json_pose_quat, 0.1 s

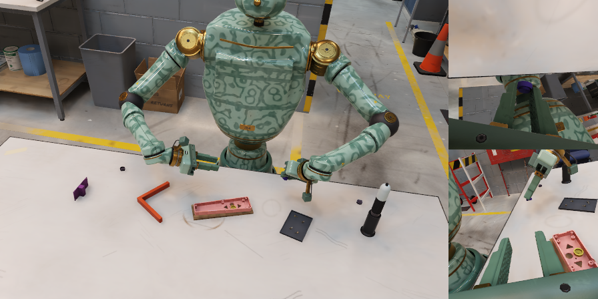R 401 -85 893, -28 92 -29, 96 29 -1, 33. L 349 169 842, -57 -40 -71, 16 -91 38, 19. Base. Camera 1409 75 1739, -79 -10 -61, -16 99 5
{"right": {"position": [0.401, -0.085, 0.893], "rotation": [0.481, -0.480, -0.642, -0.353], "gripper": 0.033}, "left": {"position": [0.349, 0.169, 0.842], "rotation": [0.212, 0.925, 0.017, -0.314], "gripper": 0.019}, "base": [0.000, 0.000, 0.000]}

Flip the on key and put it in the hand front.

{"right": {"position": [0.408, -0.079, 0.900], "rotation": [0.457, -0.443, -0.678, -0.367], "gripper": 0.036}, "left": {"position": [0.358, 0.146, 0.849], "rotation": [0.314, 0.907, -0.051, -0.274], "gripper": 0.015}}
